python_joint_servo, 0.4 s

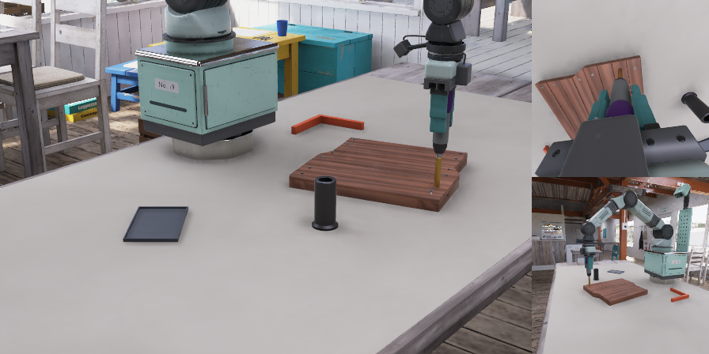R joints -5 53 3 79 -3 48 -6, 577 32 157, 0 0 -100, 25 -97 0, 35. Camera 1287 -1265 583, -62 70 -34, 75 66 -1
arm.servo_j([-0.080, 0.927, 0.045, 1.378, -0.048, 0.837, -0.112])
arm.gripper.move(0.035)

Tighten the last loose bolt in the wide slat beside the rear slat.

arm.servo_j([-0.078, 0.936, 0.045, 1.378, -0.048, 0.830, -0.113])
arm.gripper.move(0.025)
